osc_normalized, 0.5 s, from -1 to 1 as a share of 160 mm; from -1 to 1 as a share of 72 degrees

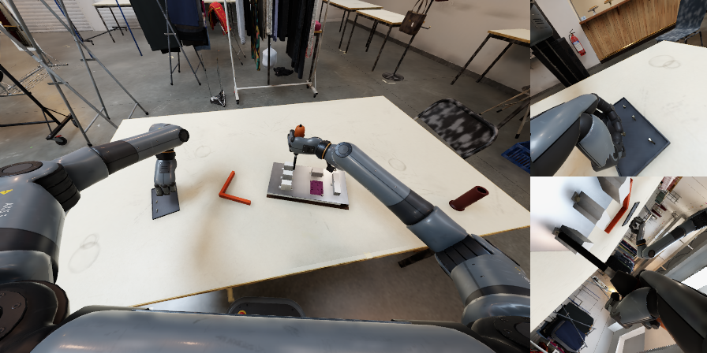R 698 -84 175, 96 26 -4, -26 96 -3, 0, tips 38 58 105, 24 37 70, 6 36 69, -13 33 63. L 514 408 30, -1 23 -97, 96 26 5, 0, tips 17 -39 107, 24 -51 109, 6 -44 71, -13 -41 63. Base. Camera 127 3 601, 64 2 -77, 4 -100 0

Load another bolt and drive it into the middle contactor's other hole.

[0.000, 0.000, 0.000, 0.000, 0.000, 0.000, 1.00, 0.000, 0.000, 0.000, 0.000, 0.000, 0.000, 0.000, 0.000, 0.000, 0.000, 0.000, 0.000, -0.003, 0.000, 0.048, 0.000, 0.000, 0.000, 1.00, 0.003, -0.007, -0.002, 0.000, 0.006, 0.001, 0.000, 0.000, -0.024, -0.001, -0.007, -0.021, 0.000, 0.000, 0.000]
